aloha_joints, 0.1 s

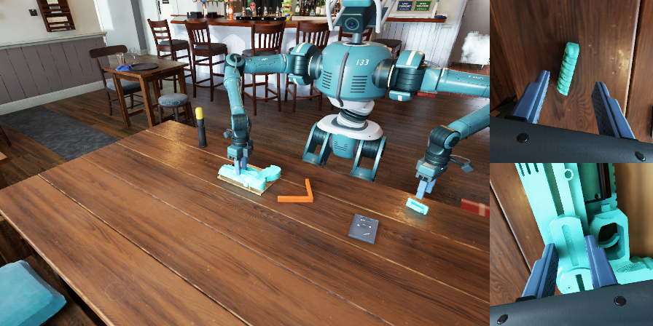R joints 96 40 -125 89 -84 59 136, 493 -245 821, 1 0 -100, -100 0 -1, 31. L joints 90 94 -115 128 -106 70 -71, 283 386 843, 0 0 -100, 95 -30 0, 48. Torso joints 389. Base. Camera 1279 373 1443, -69 -52 -51, -59 80 -3
[1.572, 1.640, -2.009, 2.233, -1.850, 1.229, -1.234, 0.44, 1.682, 0.701, -2.182, 1.555, -1.467, 1.028, 2.371, 0.28, 0.389, 0.000, 0.000, 0.000]

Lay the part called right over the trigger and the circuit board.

[1.573, 1.638, -2.008, 2.233, -1.849, 1.231, -1.232, 0.44, 1.675, 0.698, -2.180, 1.540, -1.460, 1.030, 2.358, 0.01, 0.389, 0.000, 0.000, 0.000]
